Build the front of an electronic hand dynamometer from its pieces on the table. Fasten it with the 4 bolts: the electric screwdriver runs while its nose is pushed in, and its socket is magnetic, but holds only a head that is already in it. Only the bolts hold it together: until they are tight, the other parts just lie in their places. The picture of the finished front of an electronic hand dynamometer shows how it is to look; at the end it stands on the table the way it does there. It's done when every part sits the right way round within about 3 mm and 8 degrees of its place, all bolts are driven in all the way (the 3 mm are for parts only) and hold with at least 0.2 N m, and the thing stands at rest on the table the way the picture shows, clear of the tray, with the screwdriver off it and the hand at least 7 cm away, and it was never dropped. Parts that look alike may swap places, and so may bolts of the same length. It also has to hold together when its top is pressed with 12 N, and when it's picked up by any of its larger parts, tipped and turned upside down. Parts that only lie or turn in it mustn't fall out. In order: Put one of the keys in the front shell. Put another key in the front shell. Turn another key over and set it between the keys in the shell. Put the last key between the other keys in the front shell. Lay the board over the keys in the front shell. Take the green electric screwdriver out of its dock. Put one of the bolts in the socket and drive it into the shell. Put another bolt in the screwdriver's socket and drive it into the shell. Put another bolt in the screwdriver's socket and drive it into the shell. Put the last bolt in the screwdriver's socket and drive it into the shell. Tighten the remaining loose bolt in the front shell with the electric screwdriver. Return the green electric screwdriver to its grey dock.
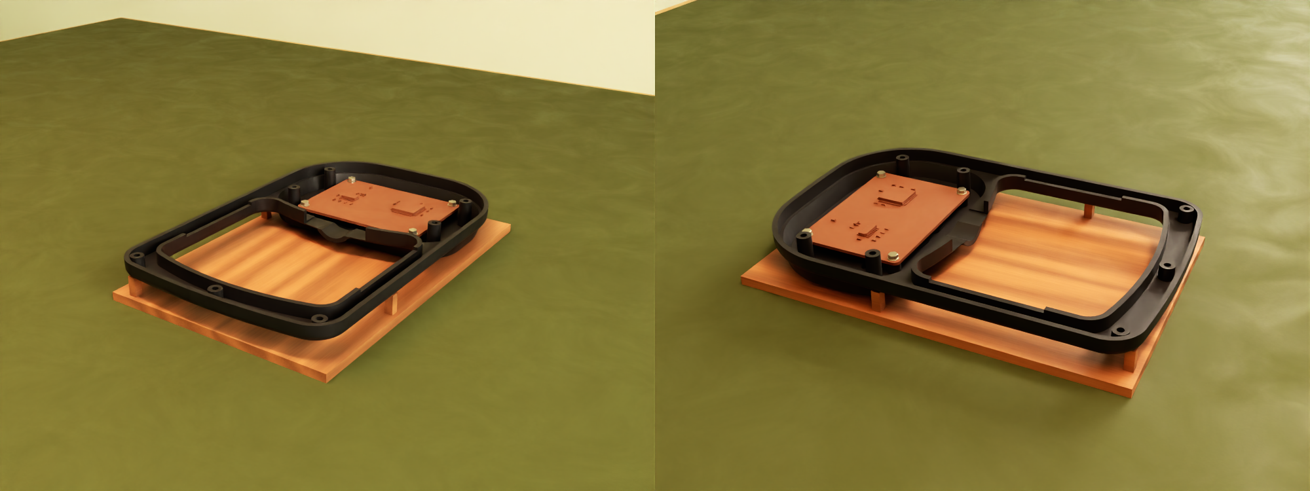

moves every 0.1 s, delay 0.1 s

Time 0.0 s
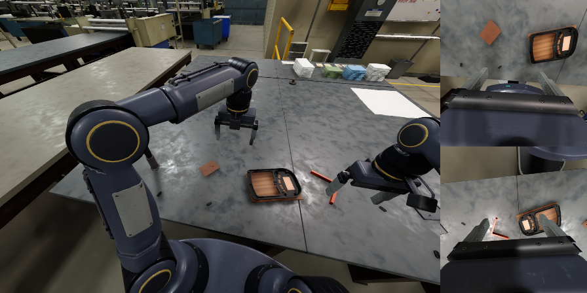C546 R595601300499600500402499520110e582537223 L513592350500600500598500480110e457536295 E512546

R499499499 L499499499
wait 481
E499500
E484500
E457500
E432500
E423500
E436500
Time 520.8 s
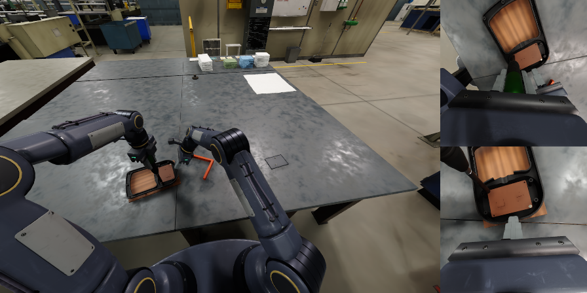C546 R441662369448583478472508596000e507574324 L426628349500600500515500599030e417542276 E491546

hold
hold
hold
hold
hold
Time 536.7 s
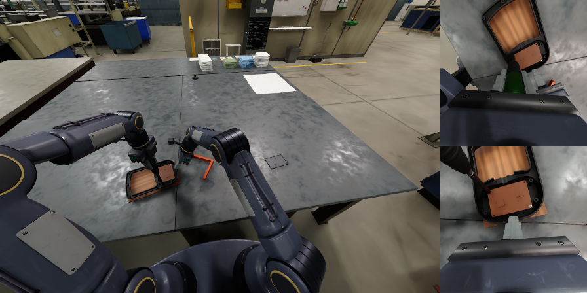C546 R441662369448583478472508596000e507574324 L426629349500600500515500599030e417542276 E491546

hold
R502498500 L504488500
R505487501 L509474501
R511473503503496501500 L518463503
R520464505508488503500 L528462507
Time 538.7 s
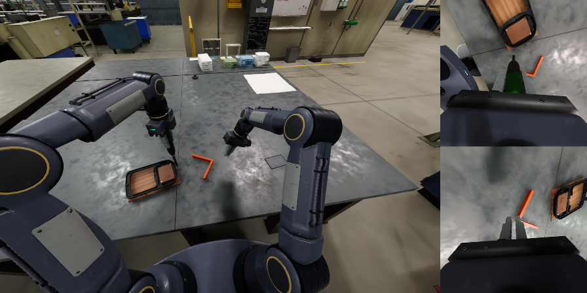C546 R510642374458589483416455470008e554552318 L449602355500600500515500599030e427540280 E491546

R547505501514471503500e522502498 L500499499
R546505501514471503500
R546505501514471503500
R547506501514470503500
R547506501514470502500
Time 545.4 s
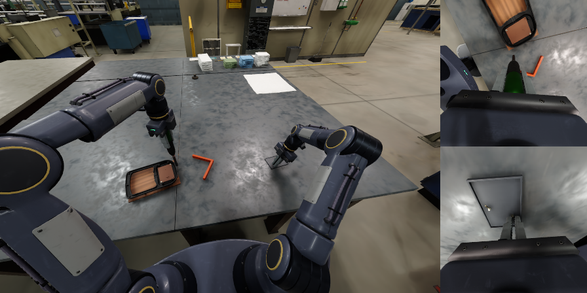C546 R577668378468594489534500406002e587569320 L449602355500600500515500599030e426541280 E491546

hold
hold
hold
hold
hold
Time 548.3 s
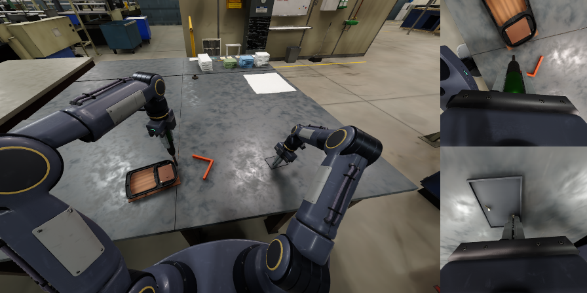C546 R577668378468594489534500406002e588569320 L449602355500600500515500599030e426541280 E491546

R489471498494513500500
R478468495489521501500
R469473493485526501500
R463479492483527500500
R460484491483527500500e480490503
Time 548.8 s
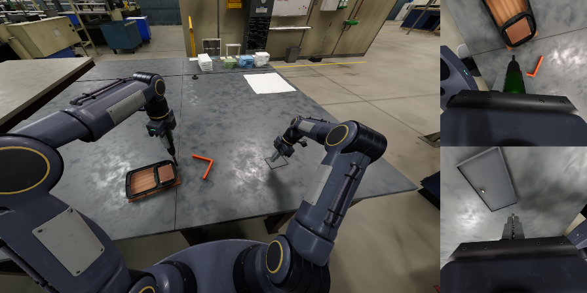C546 R568655376463591485505485401002e583563317 L449602355500600500515500599030e426541280 E491546

R456488491483528499500
R455491491482527499500
R456493491482526499500
R457494492481526498500
R456495492481526497500
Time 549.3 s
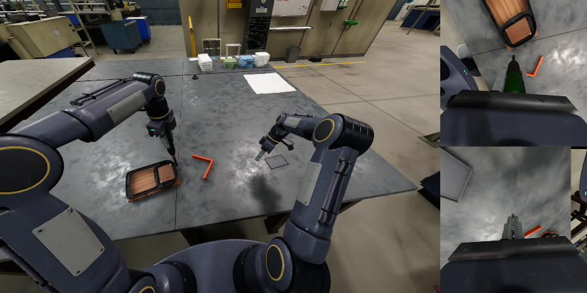C546 R545649372454586477458456421002e573558319 L449603355500600500515500599030e427541280 E491546

R456496491480525497500
R456497490480525497500
R456497491479525496500
R456497491479524495500
R456498491478523495500
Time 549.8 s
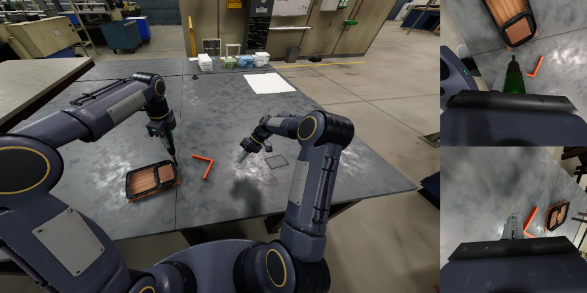C546 R521648368446578469427438470002e563557322 L449603355500600500515500599030e427541280 E491546

R456498492478523495500
R456498493478523494500
R455499493477522494500
R455500492477521494500
R457500492477521493500
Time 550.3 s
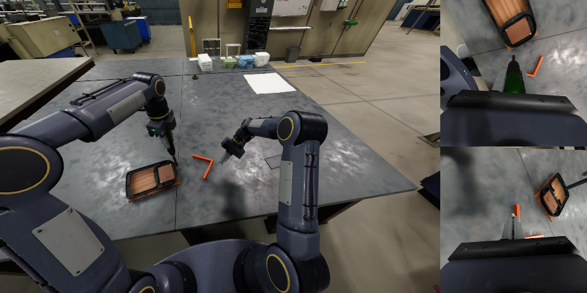C546 R497647364439570462421447529002e551560325 L449603355500600500515500599030e427541280 E491546

R458500493476520492500
R458500493476519492500e472510506
R458500492476519492500
R457500492476518492500
R462501493482513494500 L507498501
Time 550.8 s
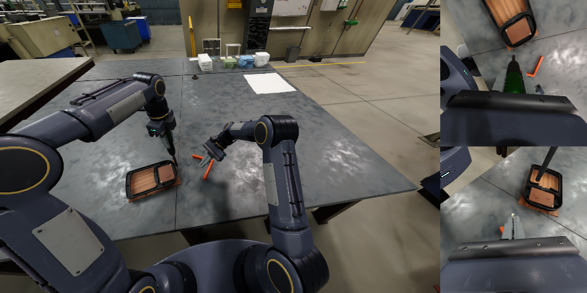C546 R473648360434560456435482574002e537564328 L449603355500600500515500599030e427541280 E491546

R468501494491507497500 L517498505
R479500496 L520502505
R492499498 L515509503
R499499499 L507509501
hold
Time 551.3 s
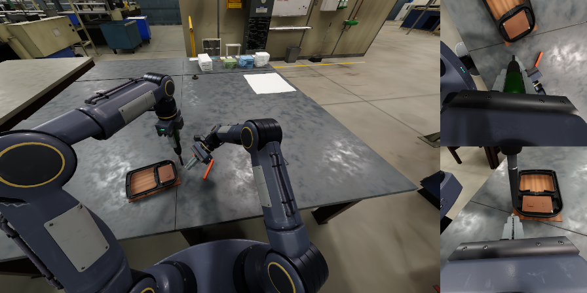C546 R459648358431557454444500583002e529568329 L456605357500600500515500599030e430542284 E491546

L501499499
hold
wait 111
R499499500
R498498500
R496498500
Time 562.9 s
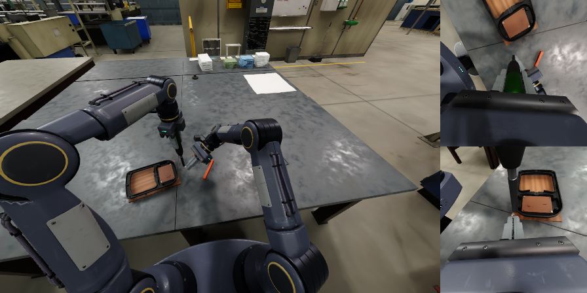C546 R459648358431557454444499583002e529568329 L457606358500600500515500599030e430542284 E491546

R496497500
R498496500
R500496499
R500497499
R500497499
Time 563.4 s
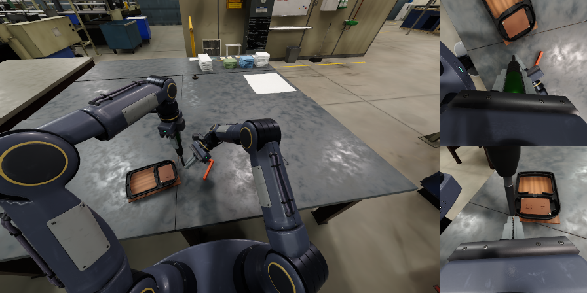C546 R457647358431557454444499583002e528568329 L457606358500600500515500599030e430542284 E491546

R500497499
R500496499 L500499498500500499500
hold
hold
L501500499
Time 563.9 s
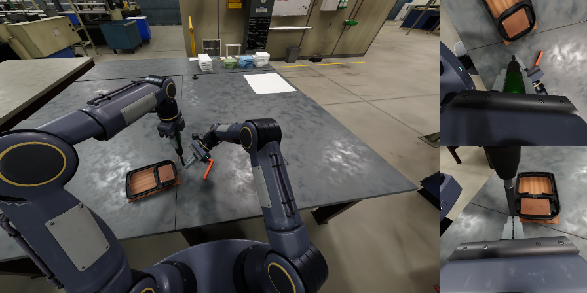C546 R457646358432557454444499583002e528567329 L456605358501600500515500599030e430542284 E491546

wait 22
R501499499
L501501499500503500500
L501500499500510500500
L501499499500516500500
L500500499500519499500
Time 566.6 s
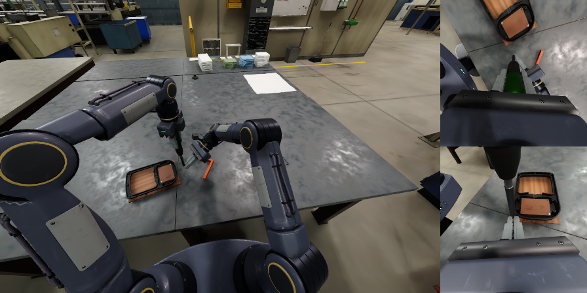C546 R457646358431557454444499583001e528567329 L457606358500600500522500598030e430542284 E491546

L500500499500518499500
L501500499500519500500
L502499499501519500500
L501499499500518500500
R500499499 L501498499500517499500
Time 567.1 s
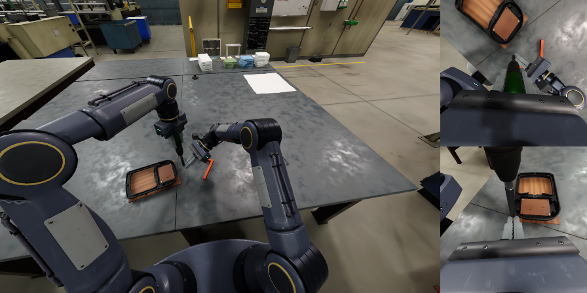C546 R457646358431557454444499583001e528567329 L457606358500600500554500584030e428542284 E491546

L501498499500518499500
L501498499500519500500
L501499499500518499500e494505504
L501499499500518499500
L500498499500518499500
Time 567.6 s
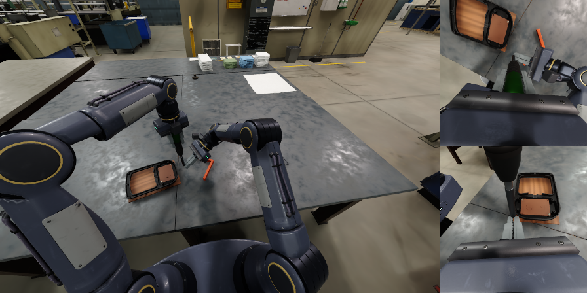C546 R457646358431557454444499583001e528567329 L457606358500600500580500561030e426544285 E491546

L501498499500518499500
L501498499500518499500
L501499499500518500500
L501498499500518499500
L501498499500518499500
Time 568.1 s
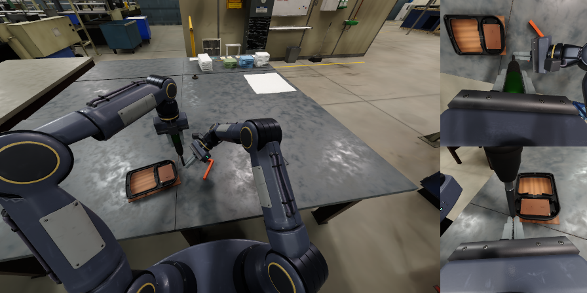C546 R457646358431557454444499583001e528567329 L457606358500600499595500530030e425544286 E491546

L501498499500519499500
L501498499500516499500
hold
hold
hold
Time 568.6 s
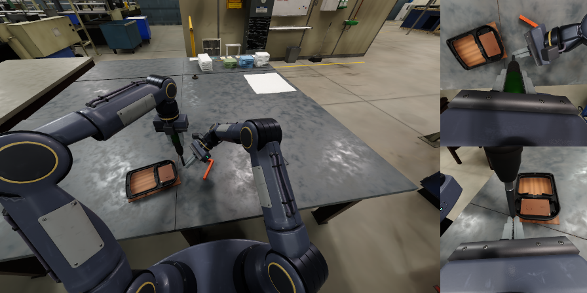C546 R457646358431557454444499583002e528567329 L457606358500600499600500502030e424545287 E491546

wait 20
R500500499500500500514
R500500499500500500511
hold
hold
hold
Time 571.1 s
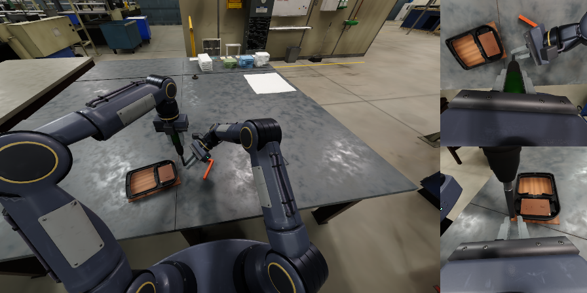C546 R457646358431556454444499583016e528567329 L457606358501600499600499502030e424545287 E491546

hold
hold
hold
hold
hold
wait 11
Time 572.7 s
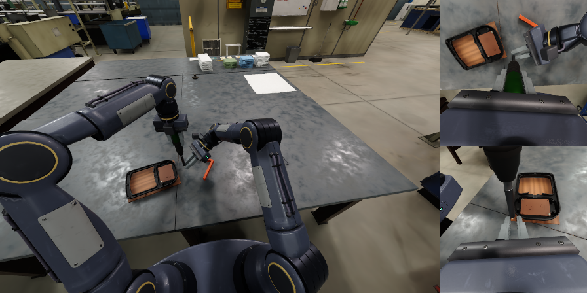C546 R457646358431557454444499583013e528567329 L457606358501600499600499503030e424545287 E491546

hold
hold
hold
hold
hold
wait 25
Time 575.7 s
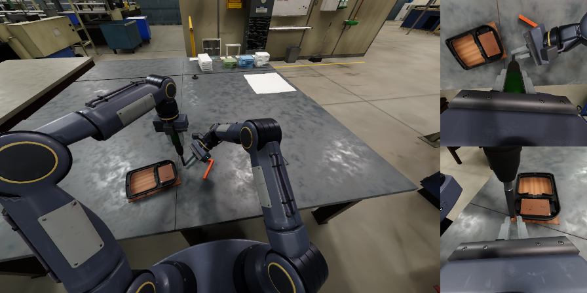C546 R457646358431557454444499583013e528567329 L457606358501600499600499503030e424545287 E491546

hold
hold
hold
hold
hold
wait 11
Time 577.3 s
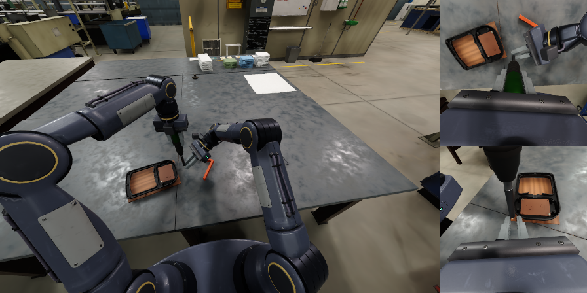C546 R457646358431557454444499583013e528567329 L457606358501600499600499503030e424545287 E491546

hold
hold
hold
hold
hold
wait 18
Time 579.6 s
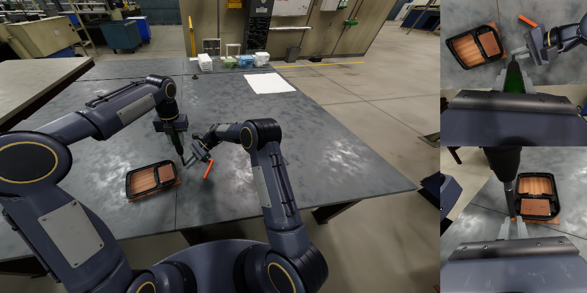C546 R457646358431556454444499583013e528567329 L457606358501600499600499503030e424545287 E491546

hold
hold
hold
hold
hold
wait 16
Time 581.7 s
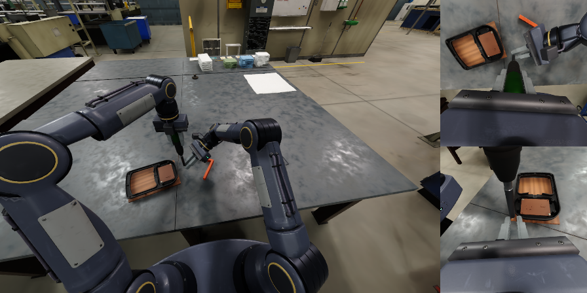C546 R457646358431556454444499583013e528567329 L457606358501600499600499503030e424545287 E491546

hold
hold
hold
hold
hold
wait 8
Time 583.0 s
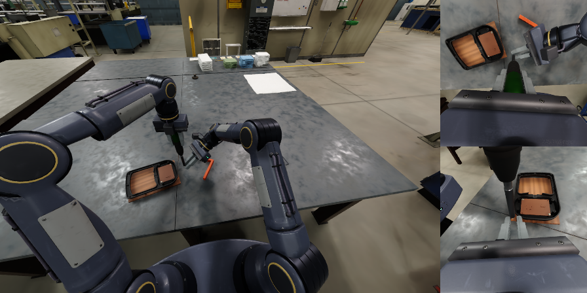C546 R457646358431557454444499583013e528567329 L457606358501600499600499503030e424545287 E491546

hold
hold
hold
hold
hold
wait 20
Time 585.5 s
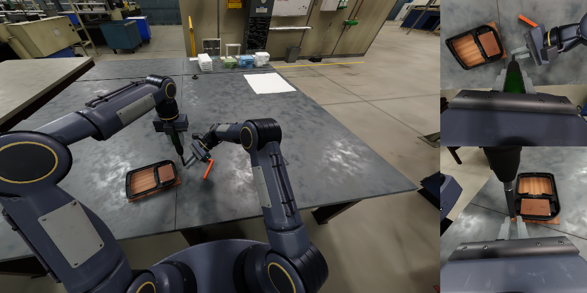C546 R457646358431557454444499583013e528567329 L457606358501600499600499503030e424545287 E491546

hold
hold
hold
hold
hold
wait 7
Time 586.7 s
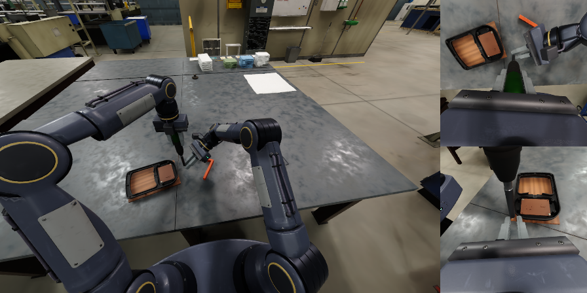C546 R457646358431557454444499583013e528567329 L457606358501600499600499503030e424545287 E491546

hold
hold
hold
hold
hold
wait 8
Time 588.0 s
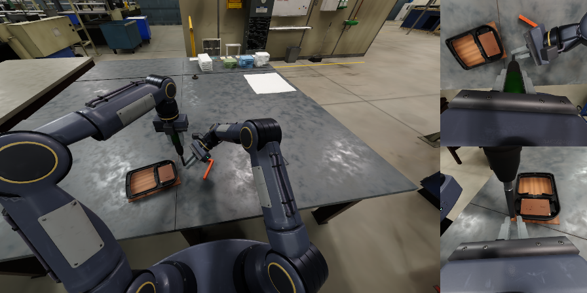C546 R457646358431557454444499583013e528567329 L457606358501600499600499503030e424545287 E491546

hold
hold
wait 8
R501498500 L499498498
R508492506501500500500 L491497494
R511488513502501498495 L482498490
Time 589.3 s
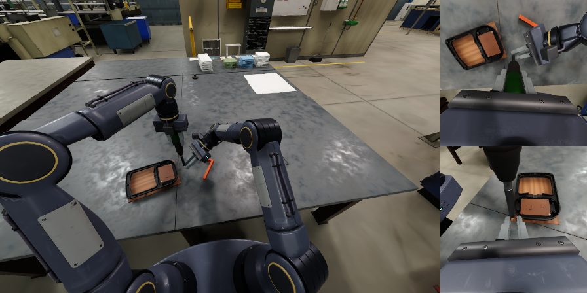C546 R457646358431556454444499583013e528567329 L457605358501600499600499503030e423545287 E491546

R493496520506502493500 L473509490
R470508525511503488487 L469523494
R458517526513504485500 L471533499
R457522523514504486500 L478535500
R465529514512503489500 L489530499500501501500
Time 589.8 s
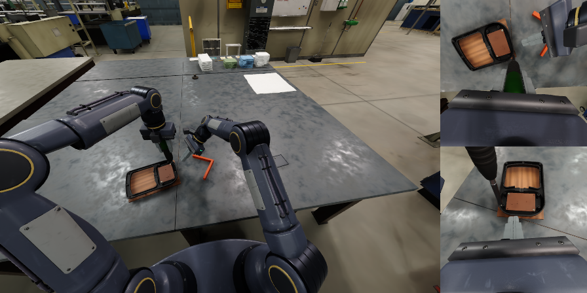C546 R450647370440572466447496585000e519571328 L443614355501600499600499503030e418545282 E491546

R476532506508503492500 L497520499
R487529501 L501510499
R494521499502501499500
R499510499
hold
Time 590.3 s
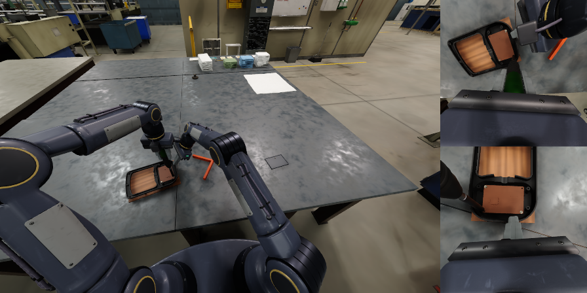C546 R438661374448583477450492586000e506580326 L440625355500600499600500502030e416546283 E491546

hold
hold
hold
hold
hold
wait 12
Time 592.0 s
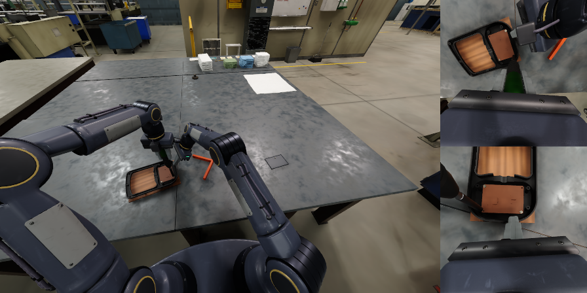C546 R438661374448583478450492586000e506580327 L440625355500600499600500502030e416546283 E491546

hold
hold
hold
hold
hold
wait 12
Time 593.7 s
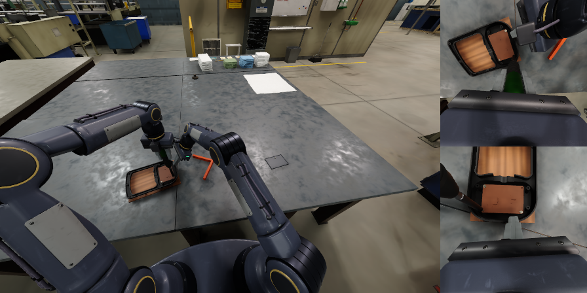C546 R438661374448583478450492586000e506580327 L440625355500600499600500502030e416546283 E491546

hold
hold
hold
hold
hold
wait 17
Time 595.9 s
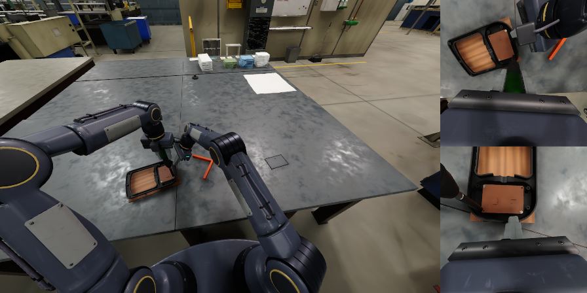C546 R438661374448583478450492586000e506580327 L440625355500600499600500502030e416546283 E491546

hold
hold
hold
hold
hold
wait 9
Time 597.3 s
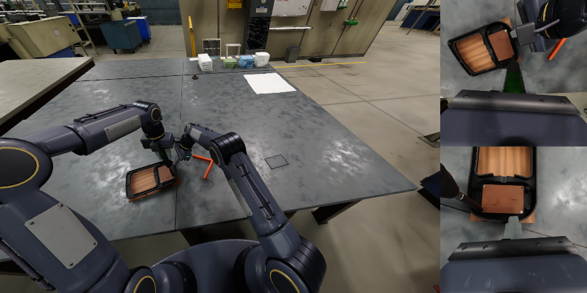C546 R438661374448583478450492586000e506580327 L440625355500600499600500502030e416546283 E491546

hold
hold
hold
hold
hold
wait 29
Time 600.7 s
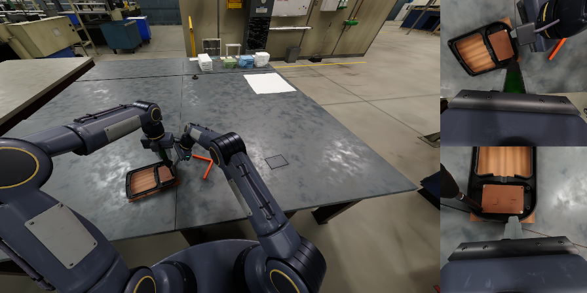C546 R438661374448583478450492586000e506580327 L440625355500600499600500502030e416546283 E491546

hold
hold
hold
hold
hold
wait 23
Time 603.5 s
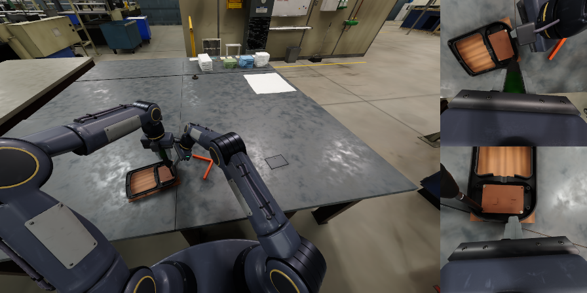C546 R438661374448583478450492586000e506580327 L440625355500600499600500502030e416546283 E491546

hold
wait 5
L501500500
hold
L500501500
L500501499
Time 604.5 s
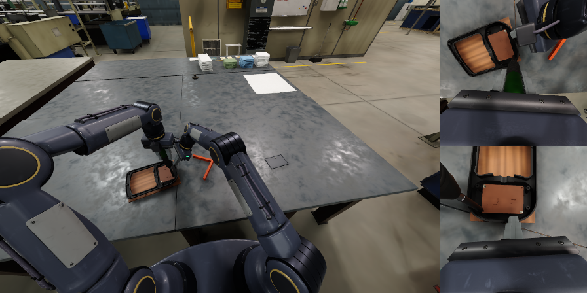C546 R438661374448583478450492586000e506580327 L440625355500600499600500502030e416546283 E491546

L500501499
L501500499
L501500499
L501500499
L500500499
